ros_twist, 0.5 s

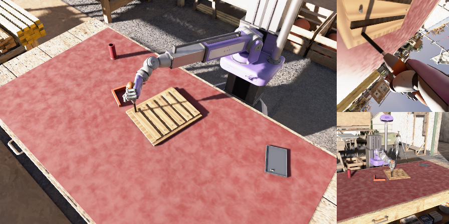R 885 -233 159, 86 -50 -13, 46 86 -23, 0, tips 36 65 102, 19 32 74, 5 29 74, -8 26 68, -20 28 67. Base. Camera 1391 502 1092, -48 -41 -77, -64 77 0

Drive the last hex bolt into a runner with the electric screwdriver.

twist: {linear: {x: 0.000, y: 0.000, z: 0.000}, angular: {x: 0.00, y: 0.00, z: 0.00}}
gripper: {position: 0.000}
thumb: {thumb_x: 0.000, thumb_y: 0.000, thumb_z: 0.000}
index: {index_x: -0.002, index_y: -0.001, index_z: -0.002}
middle: {middle_x: 0.000, middle_y: 0.000, middle_z: 0.000}
ring: {ring_x: 0.000, ring_y: 0.000, ring_z: 0.000}
little: {little_x: 0.000, little_y: 0.000, little_z: 0.000}
cmd_vel: {linear: {x: 0.000, y: 0.000}, angular: {z: 0.000}}
